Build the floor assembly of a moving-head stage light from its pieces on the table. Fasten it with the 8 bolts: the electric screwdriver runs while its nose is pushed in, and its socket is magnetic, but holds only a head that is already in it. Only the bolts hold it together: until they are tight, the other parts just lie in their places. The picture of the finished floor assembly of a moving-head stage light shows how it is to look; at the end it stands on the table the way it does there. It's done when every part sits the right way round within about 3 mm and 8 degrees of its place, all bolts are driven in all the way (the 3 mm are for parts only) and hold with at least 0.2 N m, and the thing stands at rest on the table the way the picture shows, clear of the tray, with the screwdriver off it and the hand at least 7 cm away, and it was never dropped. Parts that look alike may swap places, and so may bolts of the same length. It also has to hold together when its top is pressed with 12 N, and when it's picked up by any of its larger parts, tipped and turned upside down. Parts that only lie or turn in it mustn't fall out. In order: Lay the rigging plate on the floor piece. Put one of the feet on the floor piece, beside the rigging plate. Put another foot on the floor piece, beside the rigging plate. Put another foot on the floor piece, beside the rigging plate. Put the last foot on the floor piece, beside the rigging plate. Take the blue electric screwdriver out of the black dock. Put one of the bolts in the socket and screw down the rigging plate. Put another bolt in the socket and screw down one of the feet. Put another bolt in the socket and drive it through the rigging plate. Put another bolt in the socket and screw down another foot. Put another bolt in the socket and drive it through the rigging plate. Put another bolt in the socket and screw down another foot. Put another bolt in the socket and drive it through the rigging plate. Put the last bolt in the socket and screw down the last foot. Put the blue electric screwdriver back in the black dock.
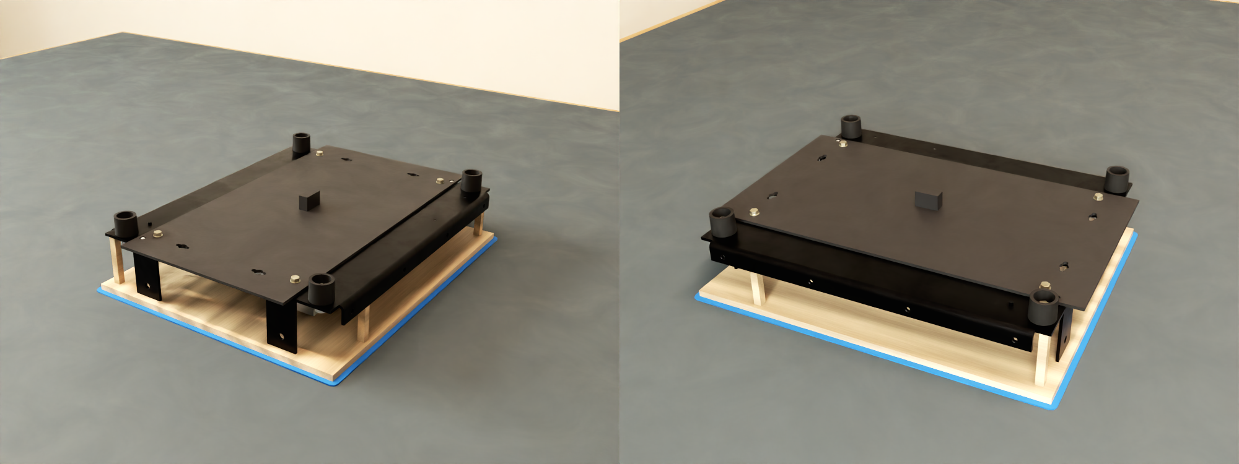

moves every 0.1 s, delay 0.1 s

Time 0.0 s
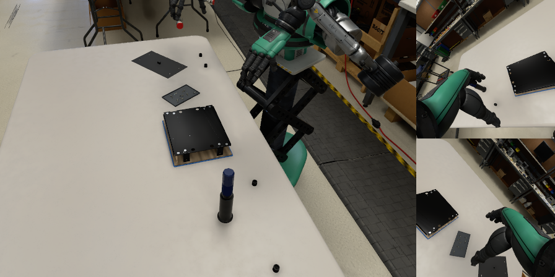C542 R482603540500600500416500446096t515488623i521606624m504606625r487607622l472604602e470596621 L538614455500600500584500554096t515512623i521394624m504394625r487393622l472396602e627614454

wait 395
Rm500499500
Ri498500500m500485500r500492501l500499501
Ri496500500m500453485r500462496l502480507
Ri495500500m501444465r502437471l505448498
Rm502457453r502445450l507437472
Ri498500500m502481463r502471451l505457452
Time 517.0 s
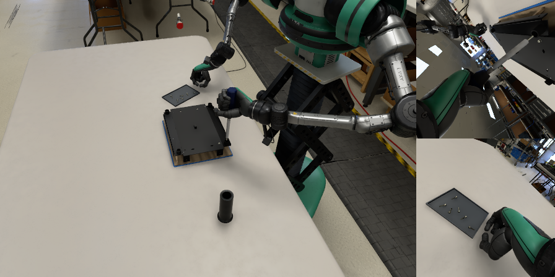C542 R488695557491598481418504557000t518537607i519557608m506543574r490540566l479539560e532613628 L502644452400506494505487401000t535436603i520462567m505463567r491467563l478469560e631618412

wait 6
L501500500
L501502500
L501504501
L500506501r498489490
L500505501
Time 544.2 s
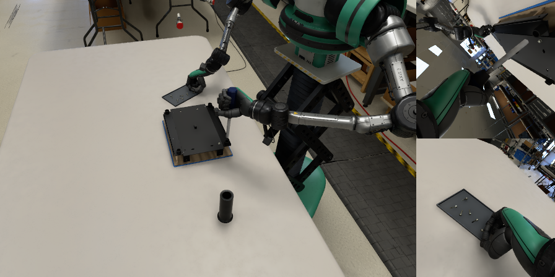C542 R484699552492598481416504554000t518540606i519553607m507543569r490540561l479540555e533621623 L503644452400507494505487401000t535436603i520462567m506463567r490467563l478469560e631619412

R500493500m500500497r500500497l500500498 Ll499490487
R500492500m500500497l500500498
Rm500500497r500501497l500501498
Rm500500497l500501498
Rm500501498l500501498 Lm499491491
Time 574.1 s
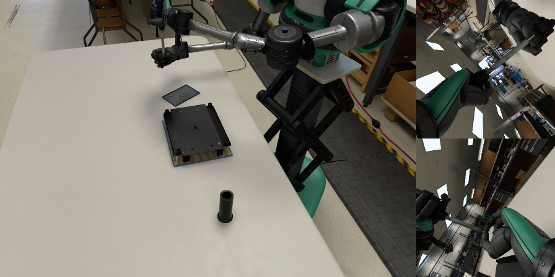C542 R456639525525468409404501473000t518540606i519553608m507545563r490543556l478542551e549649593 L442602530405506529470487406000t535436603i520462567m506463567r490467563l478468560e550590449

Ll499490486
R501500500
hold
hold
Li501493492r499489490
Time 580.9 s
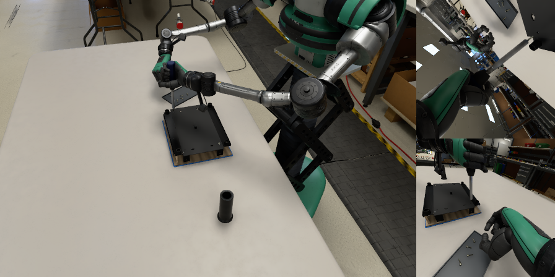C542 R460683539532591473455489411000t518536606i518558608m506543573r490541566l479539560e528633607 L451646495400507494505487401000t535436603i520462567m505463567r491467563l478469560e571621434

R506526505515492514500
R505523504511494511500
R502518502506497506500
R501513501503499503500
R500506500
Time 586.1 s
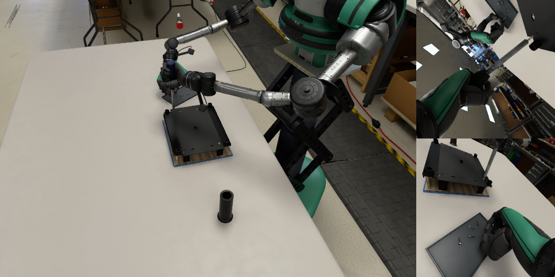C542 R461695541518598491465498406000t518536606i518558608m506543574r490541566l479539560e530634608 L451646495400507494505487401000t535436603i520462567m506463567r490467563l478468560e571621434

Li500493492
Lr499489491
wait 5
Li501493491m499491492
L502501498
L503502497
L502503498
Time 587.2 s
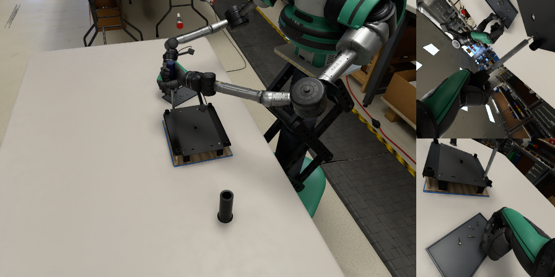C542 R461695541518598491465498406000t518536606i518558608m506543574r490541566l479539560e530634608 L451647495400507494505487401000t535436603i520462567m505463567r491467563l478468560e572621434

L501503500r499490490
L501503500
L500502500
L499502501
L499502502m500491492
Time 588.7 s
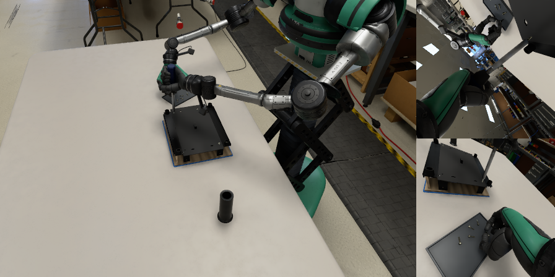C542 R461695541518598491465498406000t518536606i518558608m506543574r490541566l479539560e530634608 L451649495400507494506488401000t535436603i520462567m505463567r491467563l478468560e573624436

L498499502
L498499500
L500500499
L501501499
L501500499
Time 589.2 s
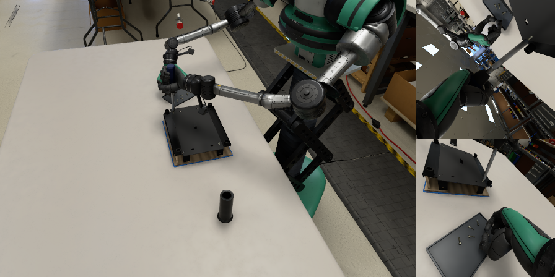C542 R461695541518598491465498406000t518536606i518558608m506543574r490541566l479539560e530634608 L450649495400507494505487401000t535436603i520462567m505463567r491467563l478468560e573624436

hold
hold
Lm500491492
hold
hold
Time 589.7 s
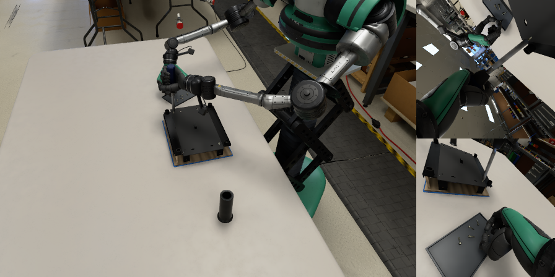C542 R461695541518598491465498406000t518536606i518558608m506543574r490541566l479539560e530634608 L451649495400507494505488401000t535436603i520462567m505463567r491467563l478468560e573624436

hold
hold
hold
hold
L500500500
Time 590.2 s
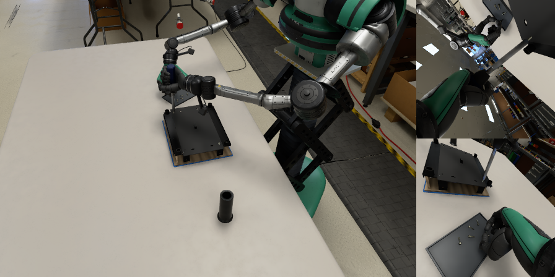C542 R461695541518598491465498406000t518536606i518558608m506543574r490541566l479539560e530634608 L451649495400507494505488401000t535436603i520462567m506463567r491467563l478468560e573624436

L500504500
L501507500
L501509500
L501511499
R500500500 L500510500l499490486
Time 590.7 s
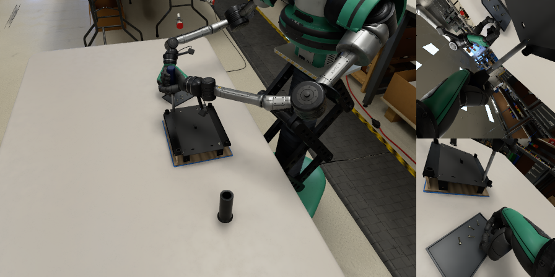C542 R461695541518598491465498406000t518536606i518558608m506543574r490541566l479539560e530634608 L451652495400508494505488401000t535436603i520462567m505463567r491467563l478468560e573626438

hold
L501508499
hold
hold
L502507500l500490487
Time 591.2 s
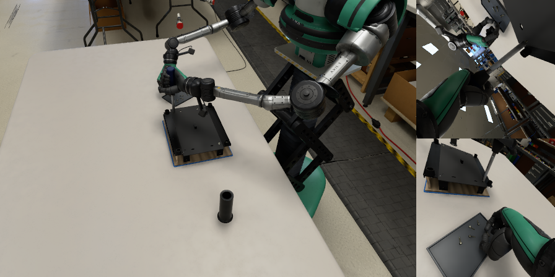C542 R461695541518598491465498406000t518536606i518558608m506543574r490541566l479539560e530634608 L450652495401509494505488401000t535436603i520462567m505463567r491467563l478469560e573625438

hold
L502506500499501502500
hold
Lr499489491
L501507500
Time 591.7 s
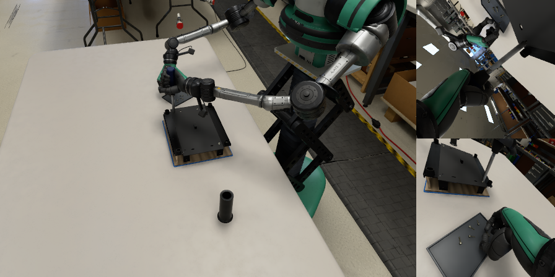C542 R461695541518598491465498406000t518536606i518558608m506543574r490541566l479539560e530634608 L450652495401508494505488401000t535436603i520462567m505463567r491467563l478469560e573626438

hold
hold
hold
hold
hold
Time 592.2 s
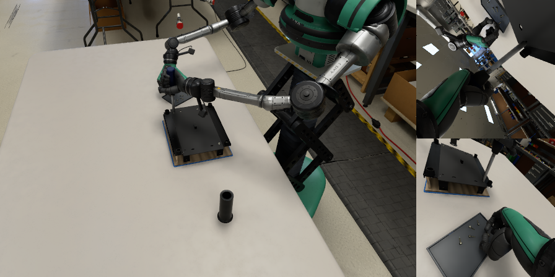C542 R461695541518598491465498406000t518536606i518558608m506543574r490541566l479539560e530634608 L450652495401509494505488401000t535436603i520462567m505463567r491467563l478469560e573625438

hold
hold
hold
hold
L502507500
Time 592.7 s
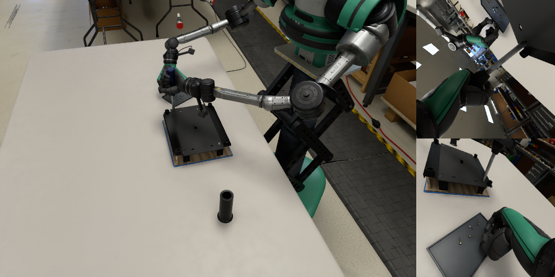C542 R461695541518598491465498406000t518536606i518558608m506543574r490541566l479539560e530634608 L450652495401509494505488401000t535436603i520462567m505463567r491467563l478469560e573626438

hold
hold
hold
hold
hold
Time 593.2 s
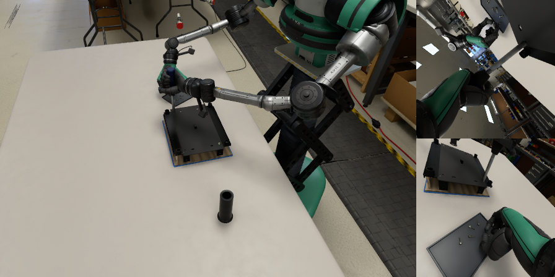C542 R461695541518598491465498406000t518536606i518558608m506543574r490541566l479539560e530634608 L450653495401508494505488401000t535436603i520462567m505463567r491467563l478469560e573626438

hold
hold
hold
L501507499
hold
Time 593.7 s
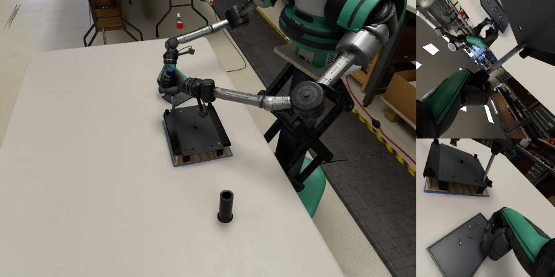C542 R461695541518598491465498406000t518536606i518558608m506543574r490541566l479539560e530634608 L450653495401508494505488401000t535436603i520462567m505463567r491467563l478469560e573626439

hold
hold
hold
hold
L502507500
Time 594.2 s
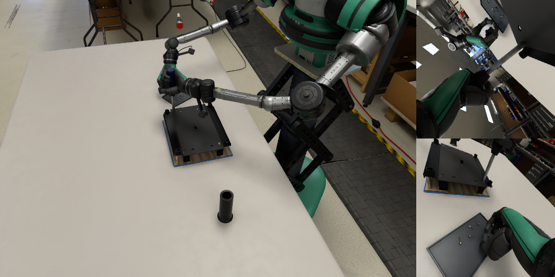C542 R461695541518598491465498406000t518536606i518558608m506543574r490541566l479539560e530634608 L450653495401509494505488401000t535436603i520462567m505463567r491467563l478469560e573626439

hold
Ll500490488
hold
hold
Lr499490490
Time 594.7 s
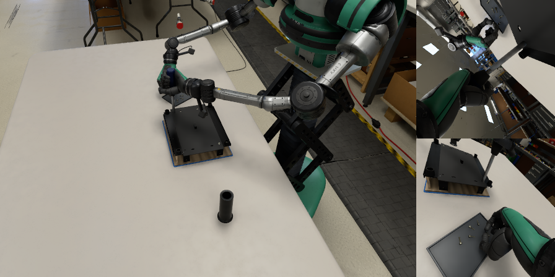C542 R461695541518598491465498406000t518536606i518558608m506543574r490541566l479539560e530634608 L450653495401508494505488401000t535436603i520462567m505463567r491467563l478468560e573626439

hold
hold
hold
hold
L501507500
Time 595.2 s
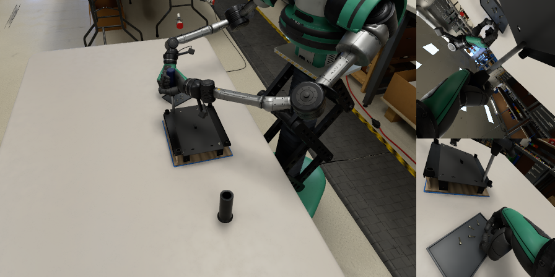C542 R461695541518598491465498406000t518536606i518558608m506543574r490541566l479539560e530634608 L450653495401508494505488401000t535436603i520462567m505463567r491467563l478468560e573627439

hold
Li501493492
hold
hold
Le505506503
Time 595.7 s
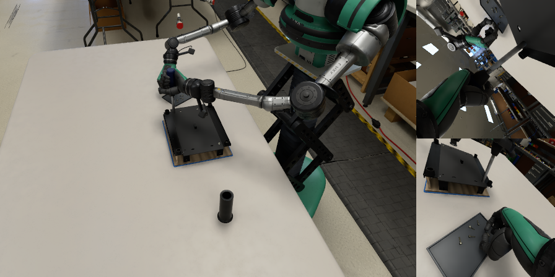C542 R461695541518598491465498406000t518536606i518558608m506543574r490541566l479539560e530634608 L450653495401509494505488401000t535436603i520462567m505463567r491467562l478468560e573626439

Lr499489491
hold
hold
L502507499
hold
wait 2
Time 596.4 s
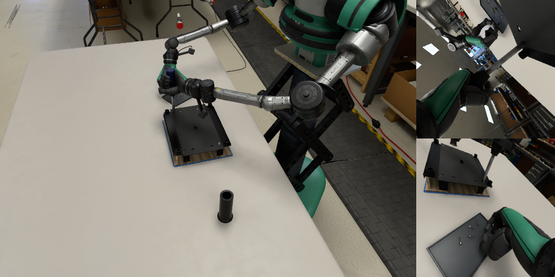C542 R461695541518598491465498406000t518536606i518558608m506543574r490541566l479539560e530634608 L450653495401508494505488401000t535436603i520462567m505463567r491467563l478468560e573626439

hold
L502505499l499490487
L502503499
L502499500
L501495500
L501491500
L501488500
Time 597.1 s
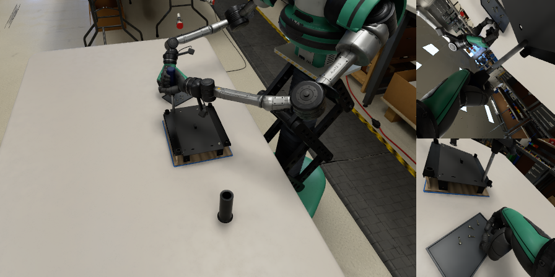C542 R461695541518598491465498406000t518536606i518558608m506543574r490541566l479539560e530634608 L450652495400508494505488401000t535436603i520462567m506463567r491467563l478468560e573625437

L501484500
L501487500
L500490500
L500493501
L500496500
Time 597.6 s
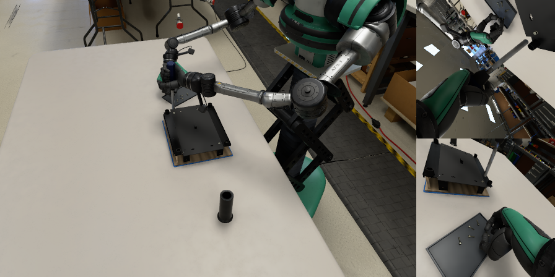C542 R461695541518598491465498406000t518536606i518558608m506543574r490541566l479539560e530634608 L451645495400507494505487401000t535436603i520462567m506463567r491467563l478468560e572621434

L501498500
hold
hold
Ll500490487
hold
hold
Li500493491
hold
hold
hold
hold
hold
hold
Lr498490490
Ll499490487
hold
hold
hold
hold
hold
hold
Lr499489490
Li501493491
hold
hold
hold
hold
hold
hold
hold
hold
Lr499489490
hold
hold
hold
hold
hold
Ll500490487
hold
hold
hold
hold
hold
Lr499489491
hold
hold
hold
hold
hold
hold
hold
hold
Li501493492
Lr499490490l499490487
hold
hold
hold
Lm499491492
hold
hold
hold
hold
hold
hold
hold
Li500493491m500491492
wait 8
Lr498490491
Lm500491492
Li501493491
hold
hold
hold
Ll500490486
hold
hold
Lr499489490
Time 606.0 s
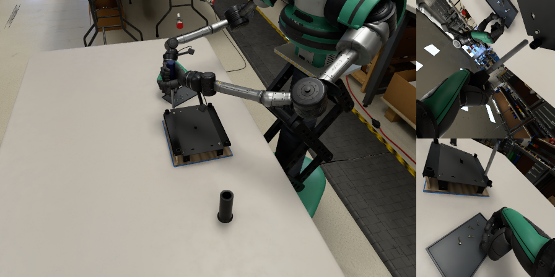C542 R461695541518598491465498406000t518536606i518558608m506543574r490541566l479539560e530634608 L451645495400507494505487401000t535436603i520462567m505463567r491467563l478468560e572620434

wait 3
R503500499
R508502497 Ll499490487
R514505494
R518508491
R516509492
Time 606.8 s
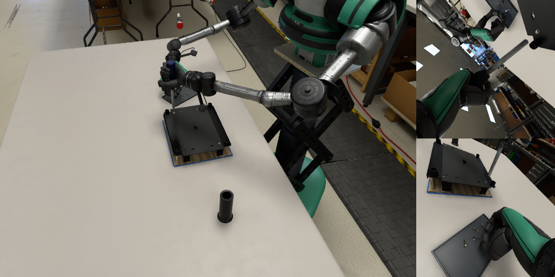C542 R466697539518598491465498406000t518536606i518558608m506543574r490541566l479539560e533635609 L451645495400507494505487401000t535436603i520462567m505463567r491467563l478468560e572620434

R508509497 Lr499489491
R501507500
hold
Rt499499502
Rt499498502
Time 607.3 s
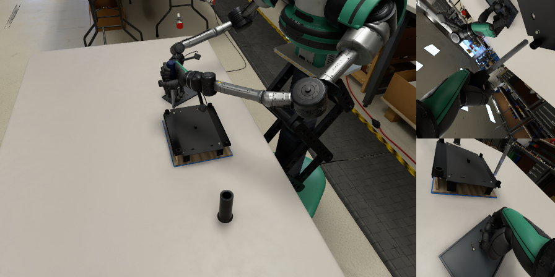C542 R467699538518598491465498406000t518538605i518557608m506543574r490541566l479539560e534635609 L451645495400507494505487401000t535436603i520462567m505463567r491467563l478468560e572620434

Ri500501500
Rt499497502
Rt499497503
Rt499502501i500495500
Rt499503501i500495500 Lr499490490
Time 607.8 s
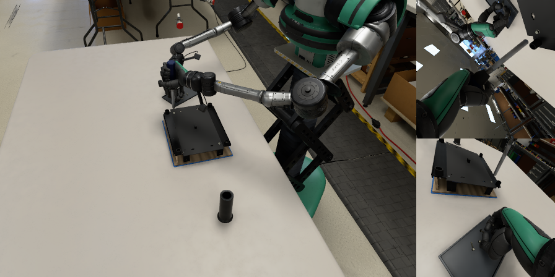C542 R467699538518598491465498406000t518539605i519556608m506543574r490541566l479539560e534635609 L451645495400507494505487401000t535436603i520462567m505463567r491467563l478468560e572620434

Rt500503501
Rt500503501i501496500 Ll500490487
Rt500499500i500499499
Rt500501498i500497498m500500498r500500498l500500498
Rt501503497i501495497m500500497r500500497
